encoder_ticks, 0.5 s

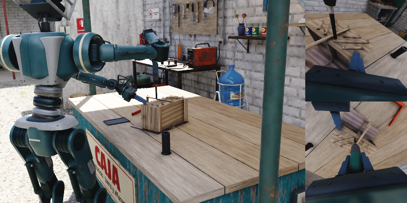R joints 84 56 -71 92 -103 105 -80, 503 -357 332, 7 -16 -99, 92 38 0, 32. L joints 66 -12 -102 62 -95 12 -15, 421 -312 169, 12 -88 -47, -99 -13 -1, 0. Torso joints 464. Base. Camera -1197 -972 599, 91 34 -24, 35 -94 -3
3007,2685,1236,3094,876,3247,1137,32,2803,1916,891,2758,967,2187,1881,0,464,0,0,2048

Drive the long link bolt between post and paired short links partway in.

3004,2704,1236,3112,883,3216,930,0,2803,1915,891,2756,969,2189,1879,0,464,0,0,2048
